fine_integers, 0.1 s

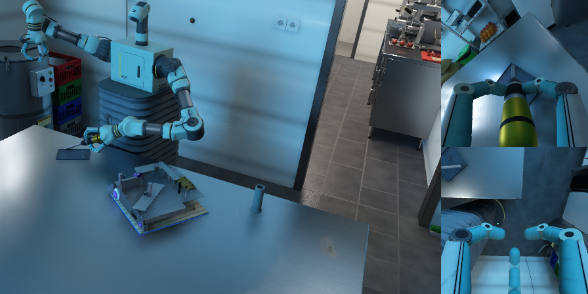R 356 -370 348, 0 0 -100, -34 -94 0, 36, tips 0 -26 133, 23 13 133, -22 13 133. L 438 34 76, 29 -82 -49, -96 -26 -14, 28, tips 0 22 132, 16 -12 132, -22 -8 132. Base. Camera 1734 1353 1025, -80 -39 -46, -49 86 11
35596,-37031,34773,-30916,5427,83,3594,0,-2597,13265,2270,1331,13273,-2208,1302,13257,43815,3386,7637,17942,-14968,11840,2814,0,2188,13208,1641,-1222,13150,-2235,-840,13161,0,0,0

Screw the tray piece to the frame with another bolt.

35571,-37000,34791,-30918,5424,81,3602,0,-2591,13269,2342,1365,13273,-2227,1319,13270,43819,3953,8029,19294,-11761,10359,1336,0,642,12154,-368,95,11464,119,187,11369,2,1,2
